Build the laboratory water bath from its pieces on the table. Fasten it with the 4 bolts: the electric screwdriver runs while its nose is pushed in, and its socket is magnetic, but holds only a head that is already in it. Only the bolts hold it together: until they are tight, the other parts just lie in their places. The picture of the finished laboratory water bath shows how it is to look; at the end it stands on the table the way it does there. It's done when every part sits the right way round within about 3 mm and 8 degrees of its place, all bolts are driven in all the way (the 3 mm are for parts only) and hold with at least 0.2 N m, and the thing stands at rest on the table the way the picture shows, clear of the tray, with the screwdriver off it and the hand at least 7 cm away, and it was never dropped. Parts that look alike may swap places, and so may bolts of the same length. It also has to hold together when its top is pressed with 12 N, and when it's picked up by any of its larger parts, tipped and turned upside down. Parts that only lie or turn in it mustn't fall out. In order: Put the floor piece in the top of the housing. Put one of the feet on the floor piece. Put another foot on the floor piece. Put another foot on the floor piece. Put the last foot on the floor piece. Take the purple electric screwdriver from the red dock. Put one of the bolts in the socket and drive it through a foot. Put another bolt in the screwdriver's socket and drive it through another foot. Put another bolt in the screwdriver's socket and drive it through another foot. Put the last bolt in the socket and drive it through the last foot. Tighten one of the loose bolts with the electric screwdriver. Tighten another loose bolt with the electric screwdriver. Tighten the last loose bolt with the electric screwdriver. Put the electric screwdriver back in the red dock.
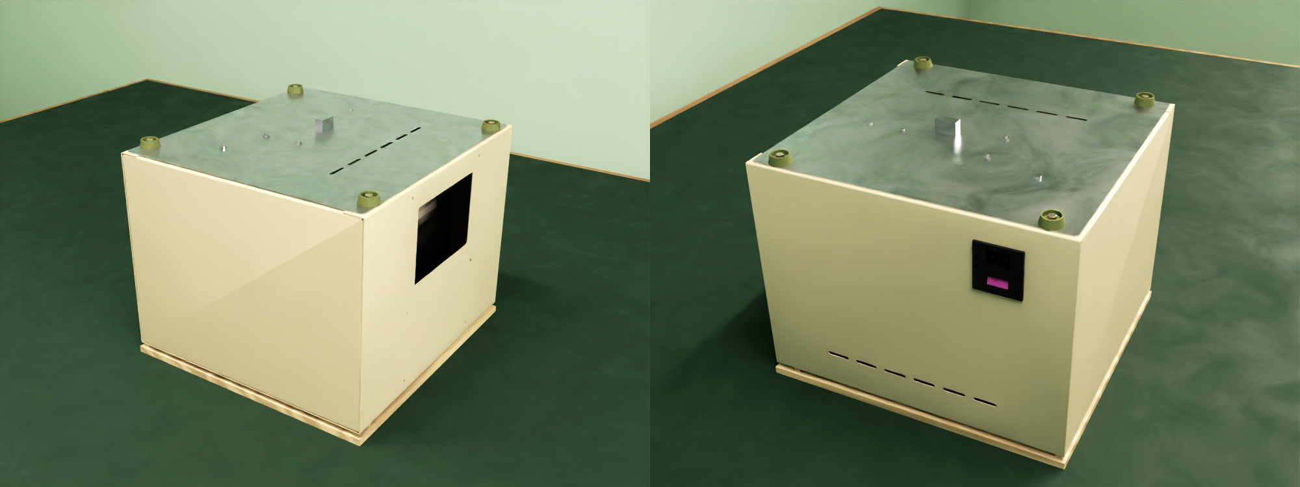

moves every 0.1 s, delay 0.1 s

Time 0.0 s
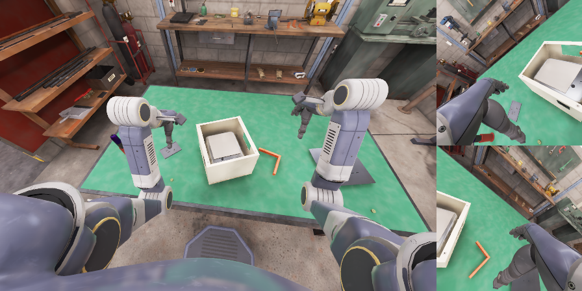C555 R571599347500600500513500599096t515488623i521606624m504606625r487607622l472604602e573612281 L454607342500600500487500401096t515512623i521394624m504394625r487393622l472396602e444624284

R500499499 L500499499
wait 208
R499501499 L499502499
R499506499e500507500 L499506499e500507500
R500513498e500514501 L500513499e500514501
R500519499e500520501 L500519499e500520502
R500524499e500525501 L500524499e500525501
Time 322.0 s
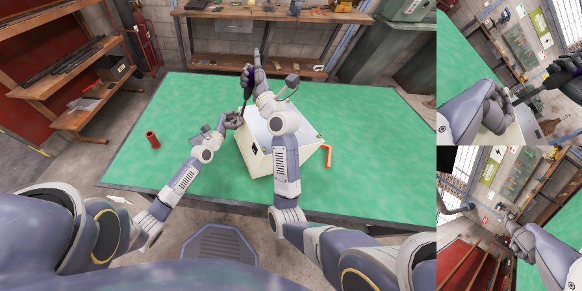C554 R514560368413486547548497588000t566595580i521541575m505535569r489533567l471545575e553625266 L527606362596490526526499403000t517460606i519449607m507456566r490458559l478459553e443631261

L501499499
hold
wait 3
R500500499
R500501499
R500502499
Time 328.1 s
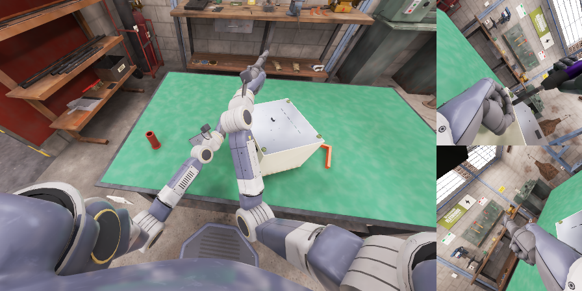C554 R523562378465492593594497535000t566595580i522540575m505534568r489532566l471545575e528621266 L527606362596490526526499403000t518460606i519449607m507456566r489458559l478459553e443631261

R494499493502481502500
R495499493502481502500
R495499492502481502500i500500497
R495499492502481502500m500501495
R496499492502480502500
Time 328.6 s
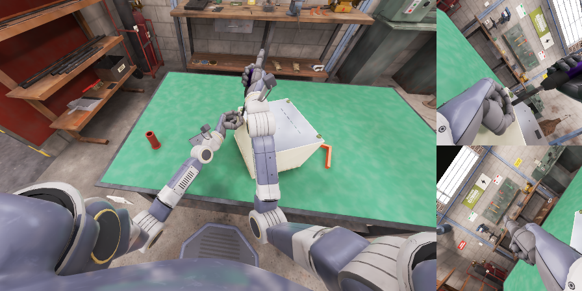C554 R518561374435489575576497565000t566595580i522540575m505534568r489532566l471545575e539624264 L527606362596490526526499403000t518460606i519449607m507456566r489458559l478459553e443631261

R496499491501480502500
R497500491501481502500 L501498499
R498500492501485502500i500500497
L502497499
hold
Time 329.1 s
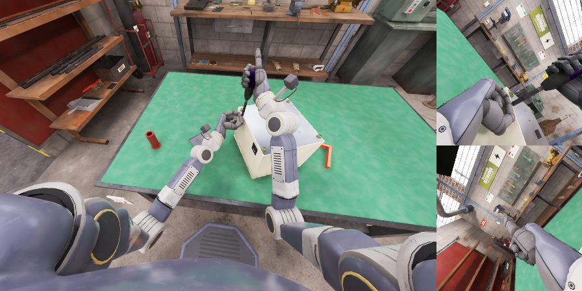C554 R516561369413485548549496587000t566595580i522540575m505534567r489532566l471545575e552625266 L527606362596490526526499403000t518460606i519449607m507456566r489458559l478459553e443631260

hold
hold
R500498498
R500495499499500501500
R500492499 L501498500
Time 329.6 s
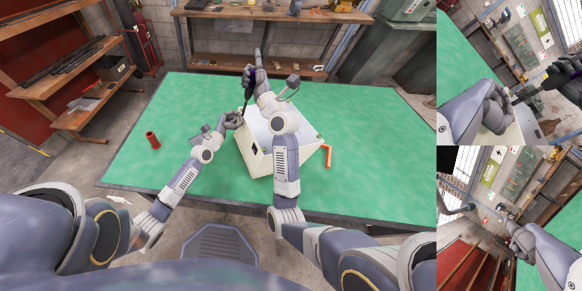C554 R515561369413485547548496587000t566595580i522540574m505534567r489532566l471545575e552625266 L527606362596490526526499403000t518460606i519449606m507456566r489458559l478459553e443631260

R500490499i500500497 L501500500
R500490498
R500491498 L502501498
R500493499
R501495499 L501500499m500499500
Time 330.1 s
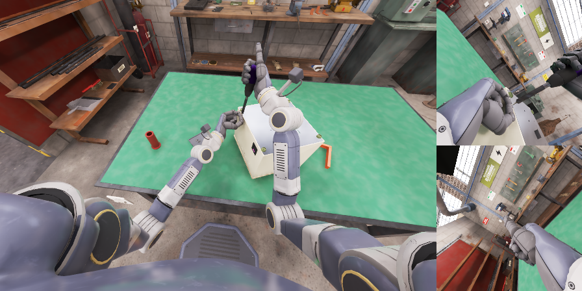C554 R515556369413485547548496588000t566595580i522539574m505534567r489532566l471545575e551624269 L527606362596490526526499403000t518459606i519449607m507456566r489458559l478459553e443631260

R501498499
hold
hold
hold
hold
hold
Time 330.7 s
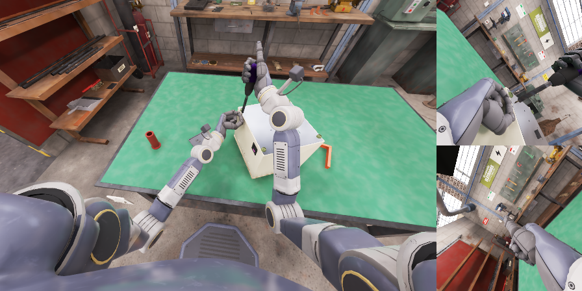C554 R515556369413485547548497587000t566595580i522539574m505534567r489532566l471545575e551624269 L527606362596490526526499403000t518459606i519449607m507455565r490458559l478459553e443631261

hold
hold
hold
hold
hold
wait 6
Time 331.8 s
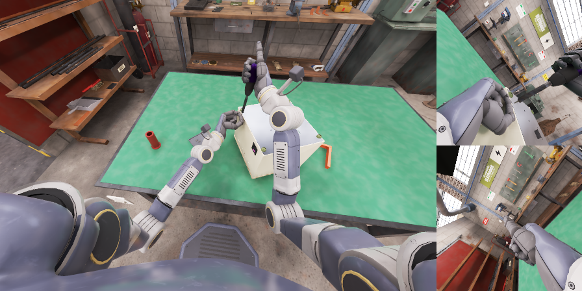C554 R515556369413485547548497587000t566595580i522539574m505534567r489532566l471545575e551624269 L527606362596490526526499403000t518459606i519449607m507455565r489458559l478459553e443631261

hold
hold
hold
hold
hold
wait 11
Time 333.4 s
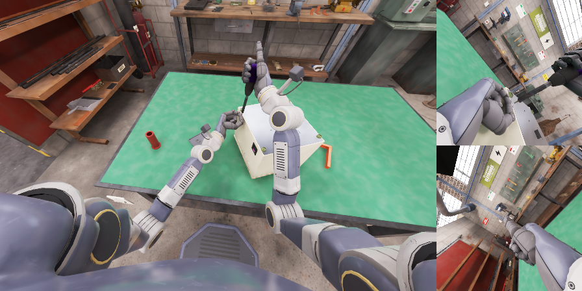C554 R515556369413485547548497587000t566595580i522539574m505534567r489532566l471545575e551624269 L527606362596490526526499403000t518459606i519449607m507455565r489458559l478459553e443631261

hold
hold
hold
hold
hold
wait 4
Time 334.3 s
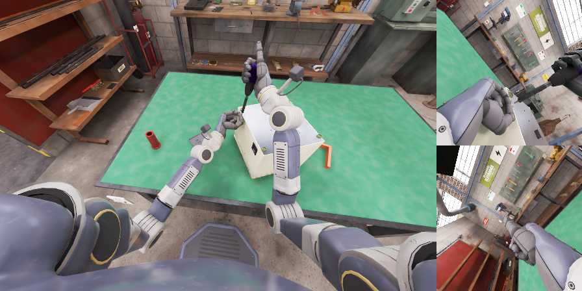C554 R515556369413485547548497587000t566595580i522539574m505534567r489532566l471545575e551624269 L527606362596490526526499403000t518459606i519449607m507455565r489458559l478459553e443631261

hold
hold
hold
hold
hold
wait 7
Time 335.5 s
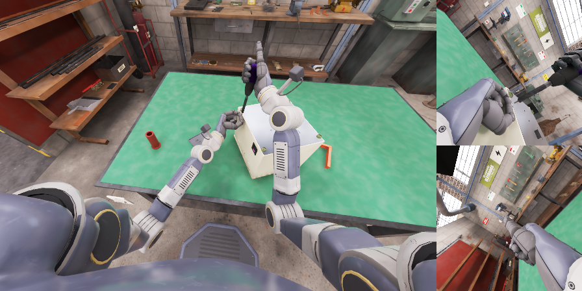C554 R515556369413485547548497587000t566595580i522539574m505534567r489532566l471545575e551624269 L527606362596490526526499403000t518459606i519449607m507455565r490458559l478459553e443631261

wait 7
Lt500498499
Lt500501499i500498500m500500502r500500502l500500501
Lt500506501i499492501m499501505l501503503
Lt499509502i498489501m499501507r501502504l500501503
Lt499509503i498490501m500501506r501502504
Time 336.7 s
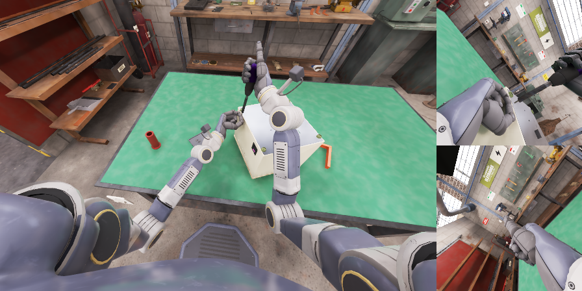C554 R515556369413485547548497587000t566595580i522539574m505534567r489532566l471545575e551624269 L527606362596490526526499403000t518460605i519447607m507456568r490458560l478460554e443631261

Lt499508503i499494501r500501504l500500502
Lt500506501i500498500m500500502
Lt499506501r500500502l500500502
Li500501500l500500502
Lt499504501r500500501
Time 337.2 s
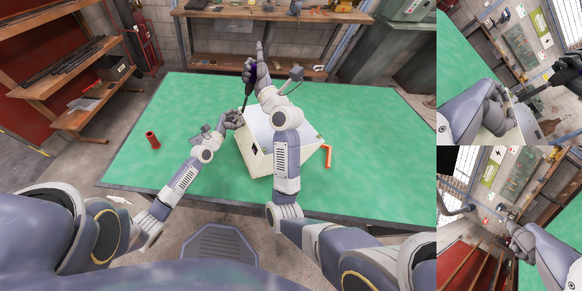C554 R515556369413485547548497587000t566595580i522539574m505534567r489532566l471545575e551624269 L527606362596490526526499403007t518469606i518437608m506457574r490460565l478461558e443631261

Ll501501501
Lt500502500i500501499
Lt500498499i500503498m500500498r500500498l501500499
Lt500497499m500500497r500500497l501500497
Li500503499m500500497r500500497
Lt500501501i500498501m500500499r500500499l500500499
Lt500500501m500500502r500500502l500500502
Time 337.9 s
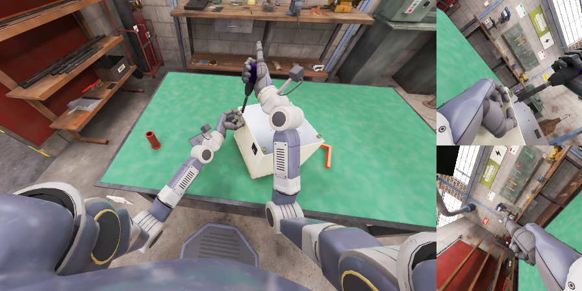C554 R515556369413485547548497587000t566595580i522539574m505534567r489532566l471545575e551624269 L527606362596490526526499403004t518468605i518440606m506457571r490460563l479461557e443631261

Ll500500503
Lm500500502r500500502l500500502
Lt500500502m500500502r500500501l500500501
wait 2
Lt500501502
hold
